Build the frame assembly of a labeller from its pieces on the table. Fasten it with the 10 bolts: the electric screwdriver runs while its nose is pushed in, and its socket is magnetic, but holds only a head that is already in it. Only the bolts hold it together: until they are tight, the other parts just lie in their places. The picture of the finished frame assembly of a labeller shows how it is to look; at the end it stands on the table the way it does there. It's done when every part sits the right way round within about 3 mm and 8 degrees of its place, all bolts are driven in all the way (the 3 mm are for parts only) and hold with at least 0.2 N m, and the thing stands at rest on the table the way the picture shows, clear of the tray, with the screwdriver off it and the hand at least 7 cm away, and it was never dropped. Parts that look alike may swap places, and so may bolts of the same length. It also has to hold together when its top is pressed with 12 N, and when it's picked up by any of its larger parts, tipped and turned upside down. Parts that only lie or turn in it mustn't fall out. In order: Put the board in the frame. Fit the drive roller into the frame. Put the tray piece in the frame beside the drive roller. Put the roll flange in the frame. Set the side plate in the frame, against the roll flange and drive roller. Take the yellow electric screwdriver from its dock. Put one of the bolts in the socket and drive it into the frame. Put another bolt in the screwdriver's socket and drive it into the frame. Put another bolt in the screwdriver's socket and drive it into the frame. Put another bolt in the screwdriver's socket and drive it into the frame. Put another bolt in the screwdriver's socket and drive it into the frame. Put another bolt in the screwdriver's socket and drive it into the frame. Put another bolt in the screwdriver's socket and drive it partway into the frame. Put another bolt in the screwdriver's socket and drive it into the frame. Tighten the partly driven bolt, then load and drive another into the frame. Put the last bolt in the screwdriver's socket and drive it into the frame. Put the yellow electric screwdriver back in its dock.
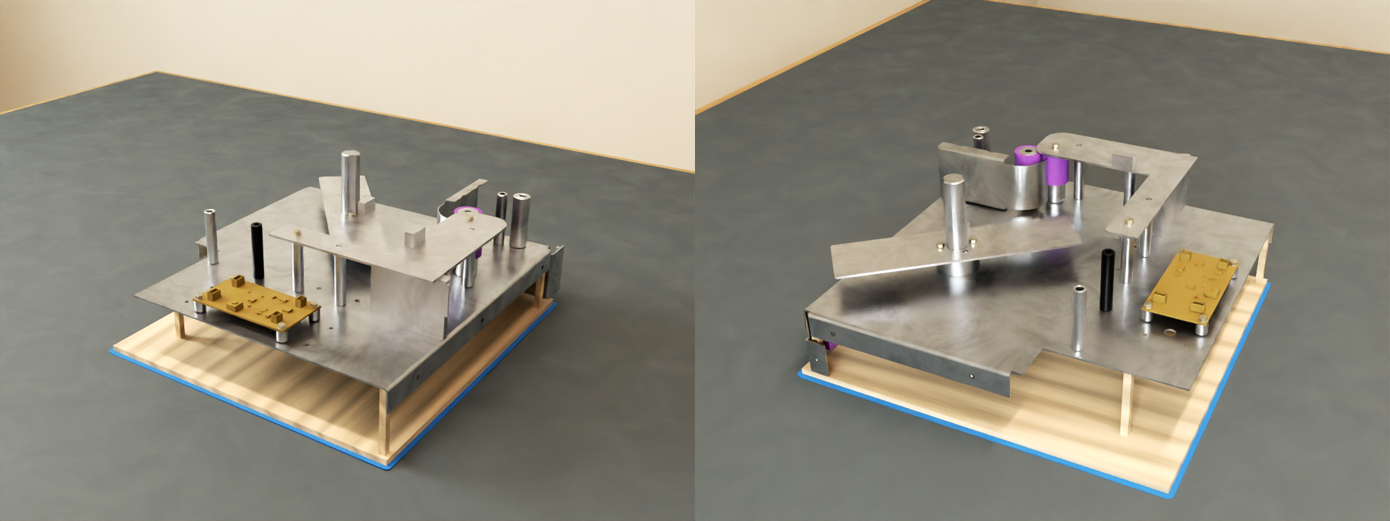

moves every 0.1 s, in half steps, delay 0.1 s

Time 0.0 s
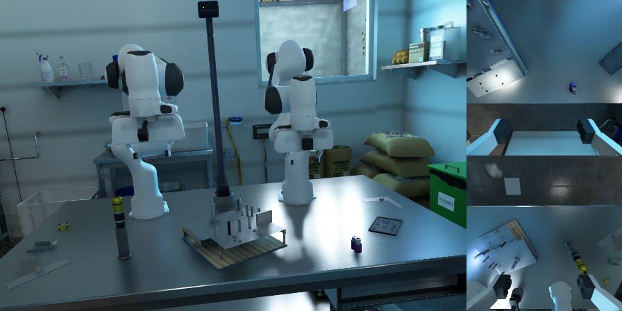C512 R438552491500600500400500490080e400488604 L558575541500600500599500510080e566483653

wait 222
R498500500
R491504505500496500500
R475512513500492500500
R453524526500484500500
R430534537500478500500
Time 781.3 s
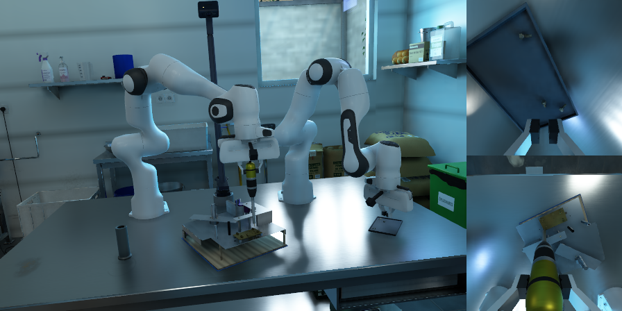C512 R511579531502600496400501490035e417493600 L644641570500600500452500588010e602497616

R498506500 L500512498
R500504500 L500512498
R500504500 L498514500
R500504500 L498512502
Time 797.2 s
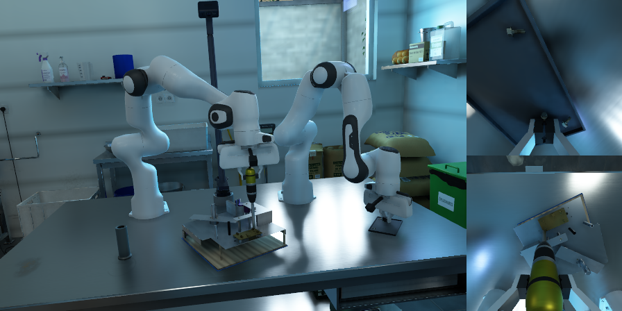C512 R510584531502600496400501490035e418494599 L644646570500600500453500588003e605501613

hold
hold
R500508500
hold
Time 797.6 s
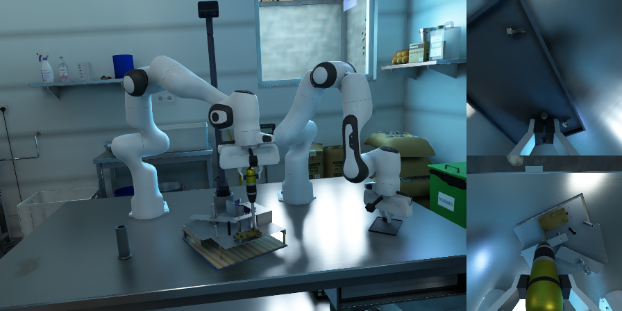C512 R510584531502600496400501490035e418494599 L644646570500600500453500588003e605501613

R500504502
R500500502
R500498502
R500500500
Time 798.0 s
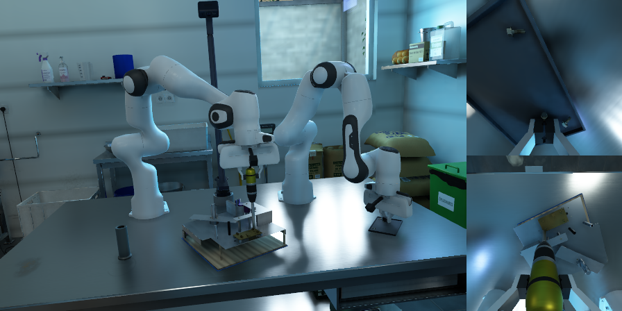C512 R511583531501600495400501490035e418494599 L644646570500600500453500588003e605501613

hold
hold
hold
hold
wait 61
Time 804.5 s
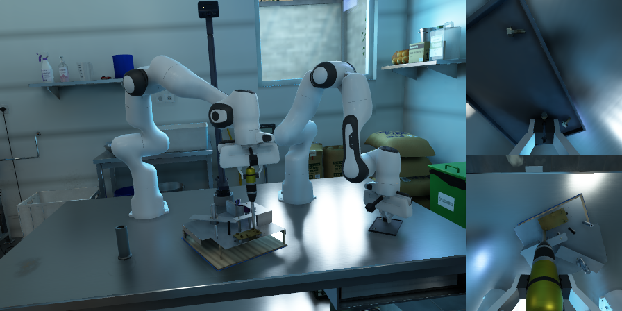C512 R511583531501600496400501490035e418494599 L644646570500600500453500588003e605501613

hold
hold
hold
hold
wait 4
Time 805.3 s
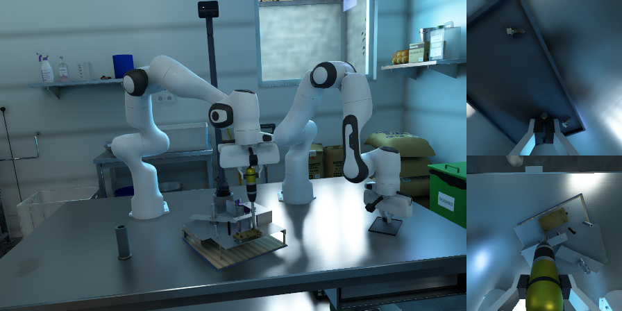C512 R511583531501600496400501490035e418494599 L644646570500600500453500588003e605501613

hold
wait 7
R502500500 L500494500
R500496502 L500486500
R500488502 L492472499500500502500
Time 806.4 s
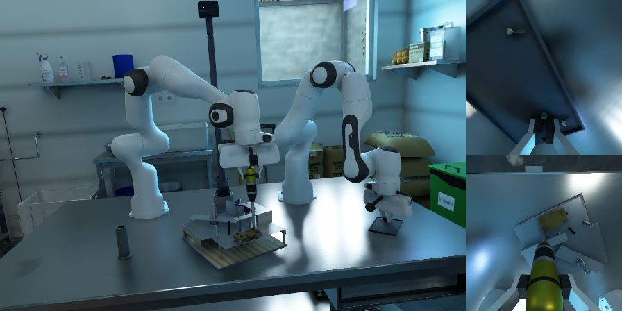C512 R511583531501600496400501490035e418494599 L644646570500600500453500588003e605500613

R500474500 L479458496501502508500
R502452498 L450454490500506518500
R503436496 L422458485499510528500
R504422503 L398464486498512534500
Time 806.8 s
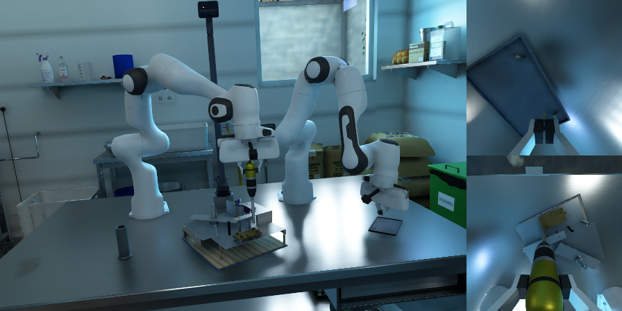C512 R511577531501600496400501490035e417493600 L637638569491600500456496590003e600495619

R508416517 L386464490497514539500
R527422539 L380466491495514541500
R550434560 L382468490495512541500
R566448577 L384470488493512543500
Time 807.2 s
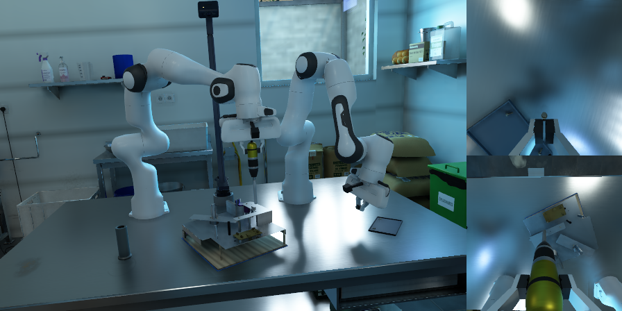C512 R515561536502600496400501490035e416491605 L613630567465594499467489594003e593490625

R570456580 L382470488493512543500
R565470573 L381468486493512541500
R556478562 L383466484491512541500
R537490540 L385466484489512542500
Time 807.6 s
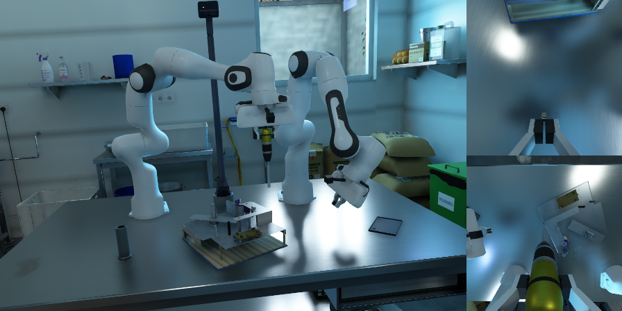C512 R528553552501600496400501491035e420492607 L589624564440580498479486597003e587488627

R521496522 L387464484489510544500
R507500505 L389464483489508542500
L389466483489508542500
L387468486487508542500e514510480
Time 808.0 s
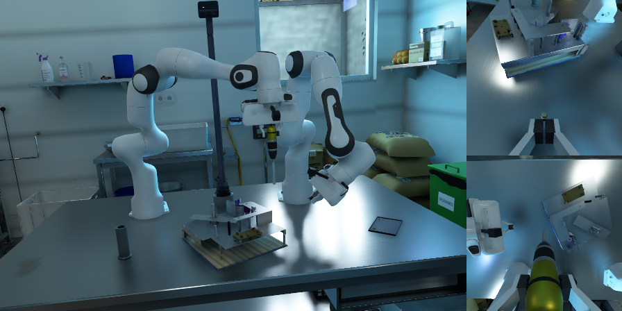C512 R532552556502600496400501490035e422493607 L565617560420560498490490599003e584487626

L390468489487506542500
L396468491487504540500
R500498500 L404470488488504538500
L426478487491504529500
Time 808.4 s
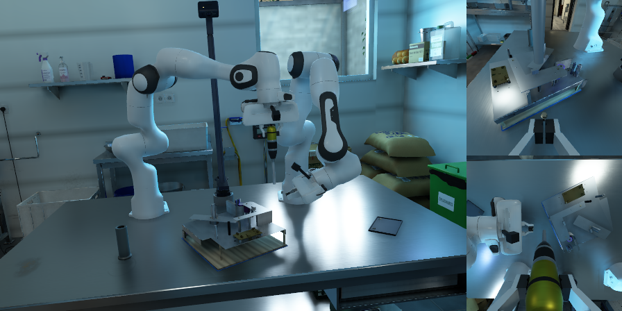C512 R532552556502600496400501490035e422493607 L542610558406535498496497600003e586489622

L451484492494502519500
L477492495
hold
L500500500
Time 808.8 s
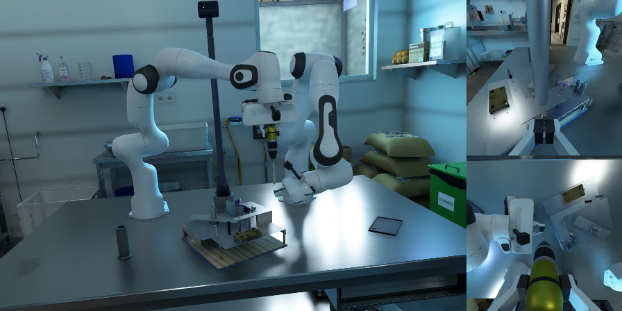C512 R532552556502600496400501490035e422493607 L533607556403524498498501600003e588491618

hold
L500500500
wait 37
R500502500
R498506500
R498514502
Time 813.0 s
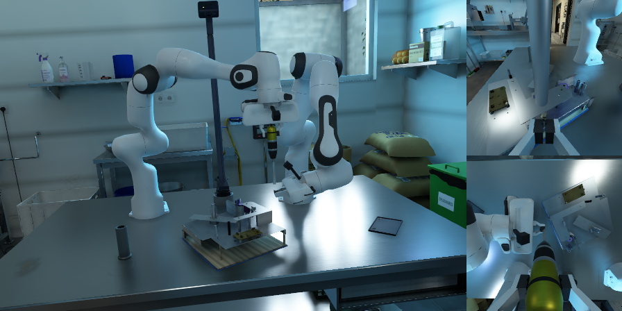C512 R532552556502600496400501490035e422493607 L533607556403524498498501600003e588491618

R498518502
R498522502
R498520500
R500518500 L500498500500500504500
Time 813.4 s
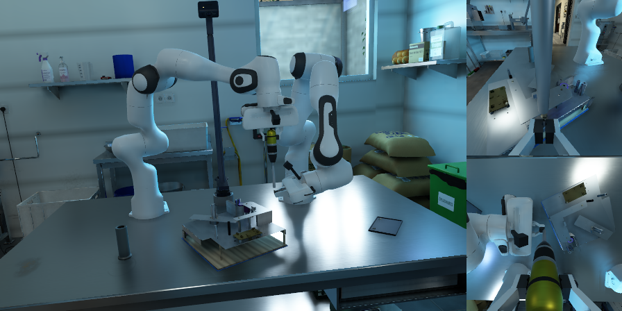C512 R532556557502600496400501490035e422493607 L533607556403524498498501600003e588491618

R500514500 L500498498501500506500
R500512502 L498498498500500514500
R500508502 L498498500498500520500
R500508500 L498496500499500526500
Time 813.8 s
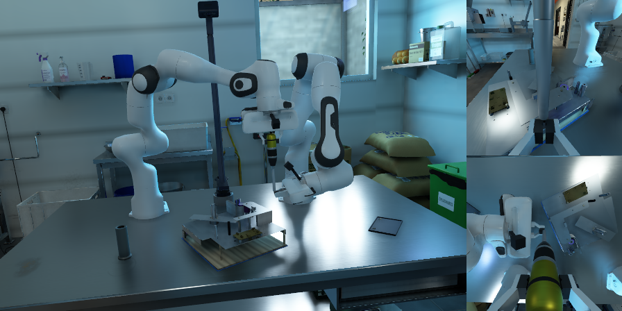C512 R532559557502600495400501490035e422493607 L533607556402519498498500600003e590493616

L500496500499500526500
R498510500 L500496500500500520500
R500512500 L500496500500500514500
R500514500
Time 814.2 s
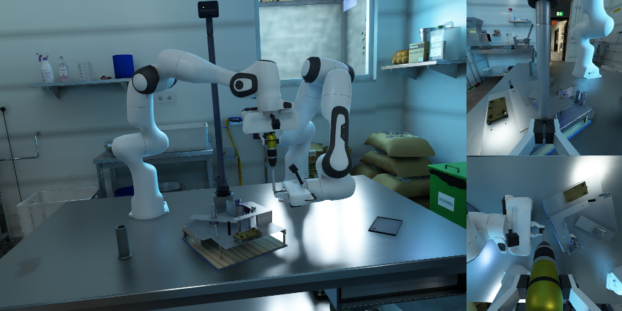C512 R532559557502600496400501490035e422493607 L533607556400503498498501600003e599499610

hold
R500510500
R500508500
R500504500
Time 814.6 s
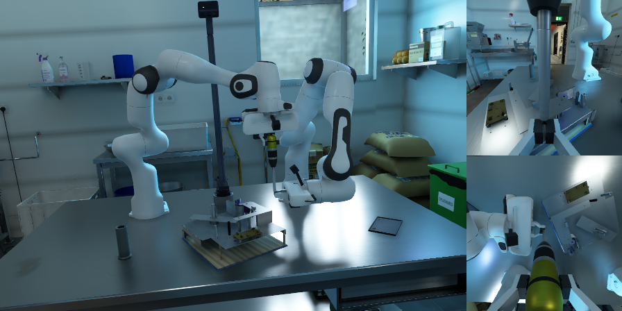C512 R532560557502600496401502490035e422493606 L533607556400500498498501600003e600500609

R498500500
R498500500 L500498500
L500498500
hold
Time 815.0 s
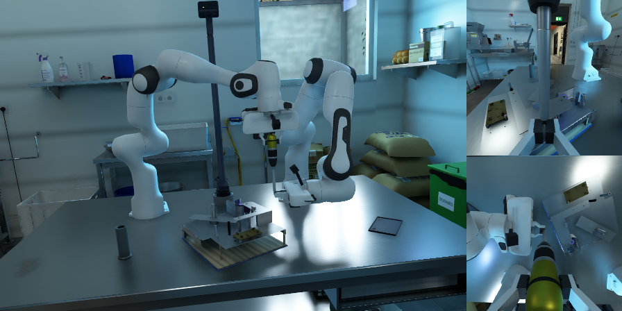C512 R532559557502600496401502490035e422493607 L533607556400500498498501600003e600500609

hold
hold
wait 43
R500502500
R502500500 L498498500
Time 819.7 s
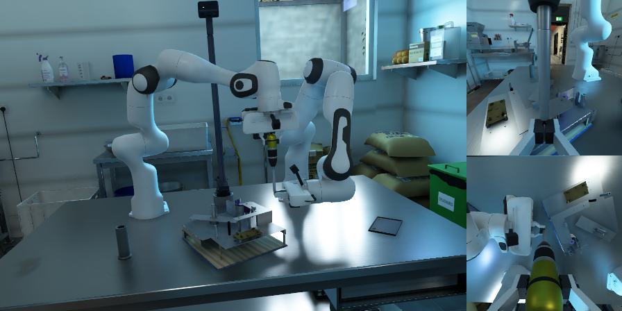C512 R532559557502600496400501490035e422493607 L533607556400500498498501600002e600500609

L498500500500500500515
L500500500500500500509
hold
L500500500
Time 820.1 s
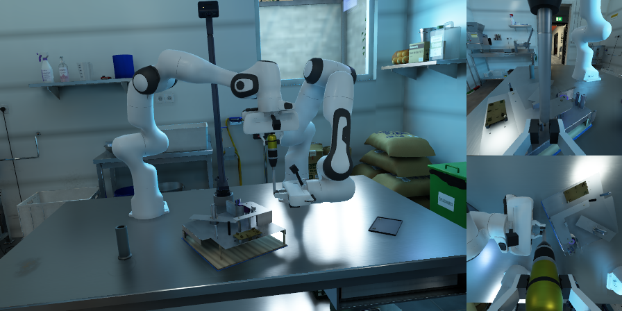C512 R532560557501600496400501490035e423493606 L533607556400500498498501600011e600500609

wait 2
R500496500
R500494500
R500486500
R500478500
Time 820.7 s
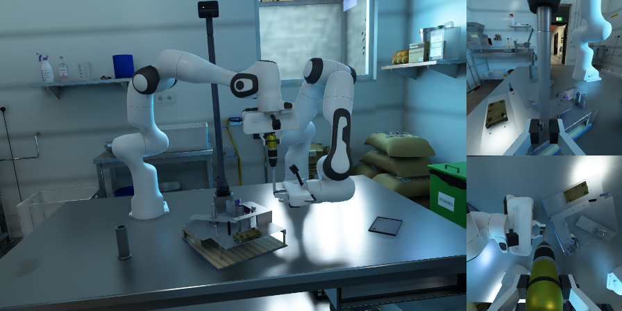C512 R532559557502600496400501490035e422493606 L533607556400500498498501600011e600500609

R500468502
R500462502
R500462502
R498474500
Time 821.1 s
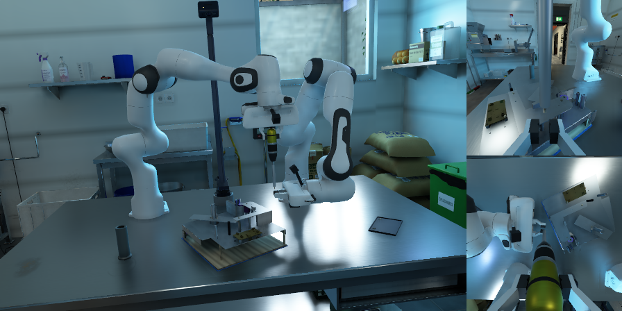C512 R532554557502600496400501490035e422492607 L533607556400500498498501600011e600500609

R498486500
hold
hold
hold
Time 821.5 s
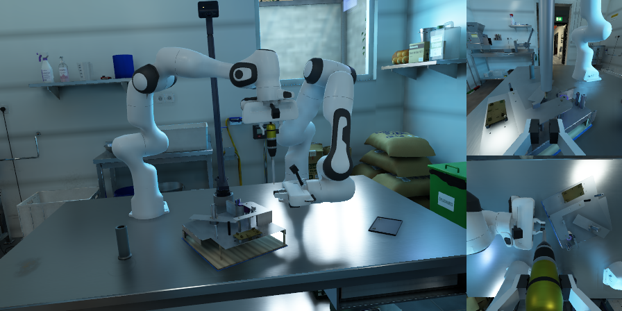C512 R532550557502600496400501490035e422492608 L533607556400500498498501600011e600500609

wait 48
R500498498
R495500493 L508502501494500497500
R488502481 L518504502483500492500
R469508461 L539510505462502483500e497484525
R453514441 L560514511440504473500
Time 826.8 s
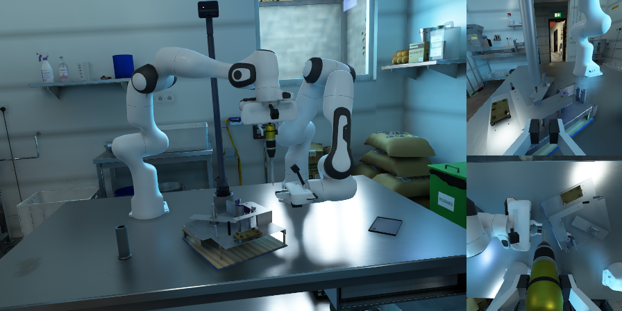C512 R530551554502600496401501490035e421492607 L535608557400504498498510599011e600499610

R440522425 L576516513428510469500
R435524415 L582518514421516463500
R433524410 L586522514421522461500
R436518407 L586524514421528461500
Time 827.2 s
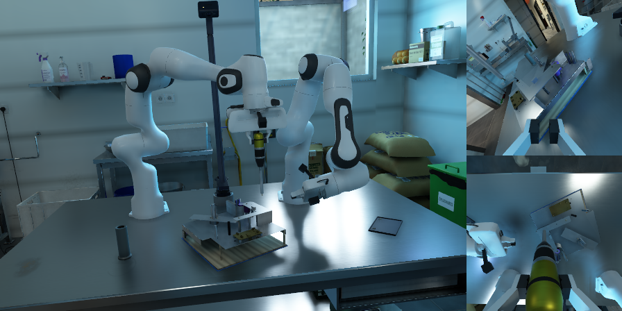C512 R518556538502600496401501490035e418491606 L552611560404527498514559579011e596494618

R439518411 L586526514423534463500
R439520417 L584528514425538463500
R443526426 L584528514429542462500
R450530436 L587526516433546462500
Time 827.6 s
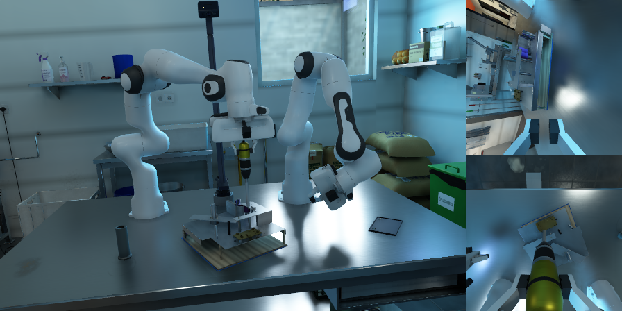C512 R505560520502600496401501490035e415492601 L570617562414551498548583528011e592490624

R467542458e491508475 L587524520435552462500
R481552476 L583522522439556461500
R495556495 L583522518443560463500
R498550500 L584522514447564462500
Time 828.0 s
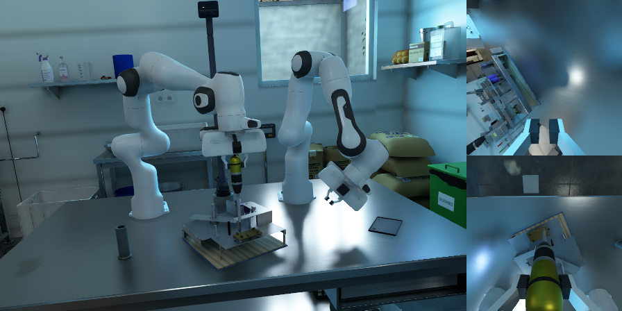C512 R498570511502600496400501490035e413494596 L588622567430572499568566467011e590488627

R500536502 L586524514451568462500
R500522500 L588524513455570461500
R502510500 L588524513459572463500
L590522511465576462500
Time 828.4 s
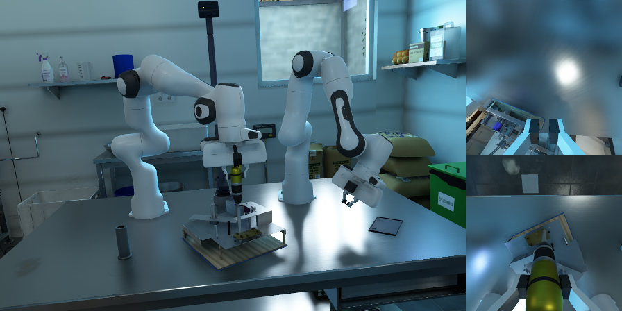C512 R498578511502600495400501490035e414495594 L606627570452588500550528418011e590488629

L592524511471578461500
L590526509475580463500
L586524512480580464500
L582520514485580463500e534512502
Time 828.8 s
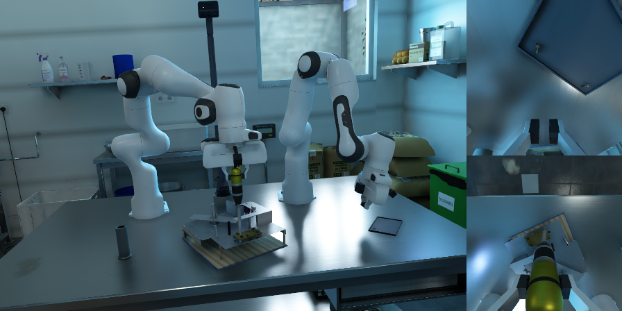C512 R498578511502600495400501490035e414495594 L625632572477597501498500400011e595489628

L570520514490570467500
L556524509495556474500
L535522506498534484500
R500498500 L517518504499514492500
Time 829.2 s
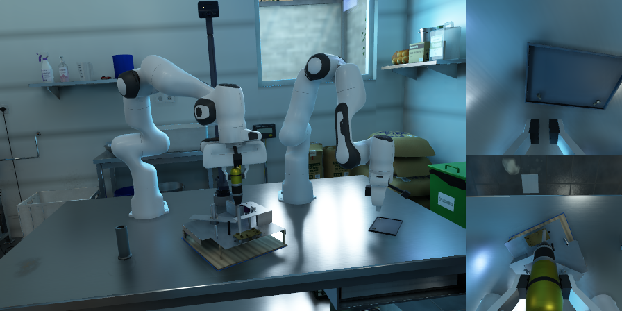C512 R498578511502600496400501490035e414495594 L639636574498600501452500412011e602492628

L506508501500504496500
L500504500
hold
hold
